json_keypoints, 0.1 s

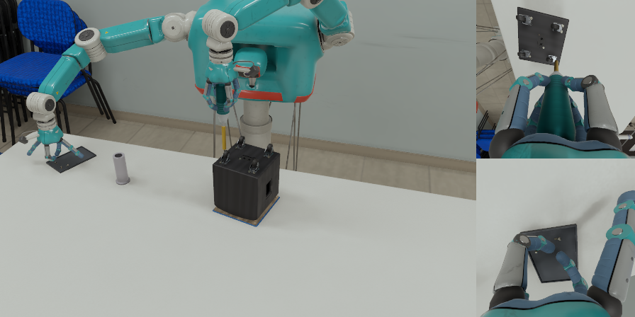R 353 -658 790, 0 0 -100, -100 -10 0, 8, tips 0 -11 111, 96 0 108, 0 11 111, -96 0 109. L 487 -10 1125, 0 1 -100, 78 62 0, 26, tips 0 20 122, 20 0 122, 0 -20 122, -21 0 122. Base. Camera 1589 265 1693, -82 -17 -55, -20 98 -1
{"right": {"points": [353.1, -658.6, 910.3, 366.9, -656.8, 790.3, 338.7, -659.6, 790.4], "thumb": [0.0, -10.9, 111.1], "index": [96.1, 0.0, 108.5], "middle": [0.0, 10.8, 110.9], "ring": [-96.0, 0.0, 108.8]}, "left": {"points": [487.7, -10.3, 1244.6, 505.5, 4.7, 1124.6, 469.3, -23.9, 1124.5], "thumb": [0.0, 19.7, 121.8], "index": [19.7, 0.0, 122.1], "middle": [0.0, -19.8, 122.3], "ring": [-20.9, 0.0, 121.8]}, "base": [0.0, 0.0, 0.000]}

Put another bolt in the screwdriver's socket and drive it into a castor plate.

{"right": {"points": [353.4, -659.3, 906.8, 367.8, -658.3, 786.8, 339.4, -660.9, 786.8], "thumb": [0.0, -10.4, 111.4], "index": [96.3, 0.0, 108.2], "middle": [0.0, 11.0, 111.1], "ring": [-95.7, 0.0, 108.4]}, "left": {"points": [487.3, -10.4, 1245.6, 499.4, 0.0, 1125.7, 474.8, -19.4, 1125.6], "thumb": [1.0, -10.3, 101.8], "index": [-22.3, 2.0, 84.1], "middle": [2.0, 20.1, 89.9], "ring": [19.1, 3.0, 88.7]}, "base": [-0.2, -0.1, 0.000]}
